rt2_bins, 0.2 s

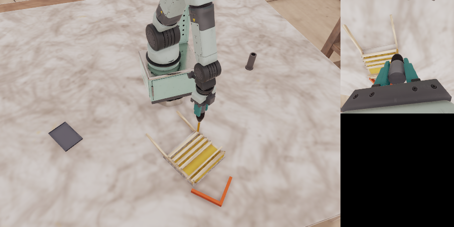R 302 45 193, -1 0 -100, -45 89 0, 36. Camera 901 -280 1010, -59 19 -78, 30 95 0

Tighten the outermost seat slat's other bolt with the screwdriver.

0 127 130 125 128 128 128 254
